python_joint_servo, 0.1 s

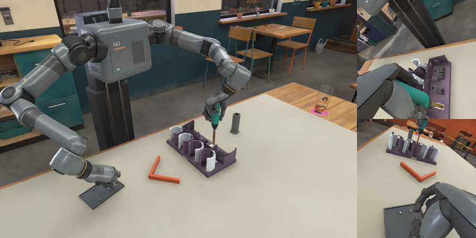R joints -17 62 -3 106 96 -64 -48, 376 -367 35, -23 15 -96, 62 79 -2, 4, tips 17 32 107, 25 61 109, 6 44 75, -13 41 66. L joints 61 46 -56 87 105 -94 -101, 543 118 176, 14 -2 -99, 86 50 11, 28, tips 17 -25 123, 26 -70 125, 6 -69 124, -14 -43 56. Torso joints 686. Base. Camera 1042 -695 731, -57 64 -51, 75 66 -1
right.servo_j([-0.289, 1.086, -0.051, 1.855, 1.684, -1.122, -0.829])
right.gripper.move(0.004)
right.move_thumb(0.017, 0.032, 0.107)
right.move_index(0.025, 0.061, 0.109)
right.move_middle(0.006, 0.044, 0.075)
right.move_ring(-0.013, 0.041, 0.066)
left.servo_j([1.058, 0.797, -0.973, 1.522, 1.839, -1.646, -1.757])
left.gripper.move(0.028)
left.move_thumb(0.017, -0.025, 0.123)
left.move_index(0.026, -0.070, 0.125)
left.move_middle(0.006, -0.069, 0.124)
left.move_ring(-0.014, -0.043, 0.056)
torso.move(0.686)
base.move(0.000, 0.000, 0.000)

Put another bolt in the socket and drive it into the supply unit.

right.servo_j([-0.289, 1.086, -0.050, 1.854, 1.684, -1.122, -0.830])
right.gripper.move(0.003)
right.move_index(0.026, 0.061, 0.109)
right.move_middle(0.006, 0.043, 0.075)
left.servo_j([1.059, 0.796, -0.972, 1.527, 1.839, -1.645, -1.751])
left.gripper.move(0.012)
left.move_thumb(0.020, -0.052, 0.114)
left.move_index(0.027, -0.057, 0.121)
left.move_middle(0.005, -0.058, 0.120)
left.move_ring(-0.013, -0.042, 0.057)
